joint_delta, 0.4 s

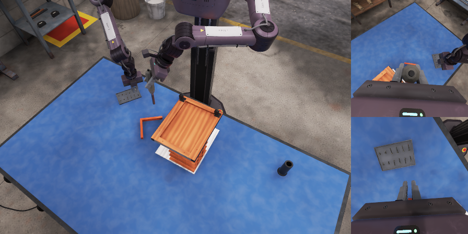R joints 49 58 -91 94 -53 -23 81, 373 -289 119, 0 0 -100, -61 79 0, 10. L joints 78 20 -81 92 -60 -15 93, 537 -94 416, 29 -50 -81, -87 -50 0, 30. Torso joints 938. Base. Camera 1156 284 1186, -52 -22 -83, -33 94 -4

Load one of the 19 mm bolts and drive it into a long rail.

R502492501497492496507500 L499509502500501507494470 B483424551
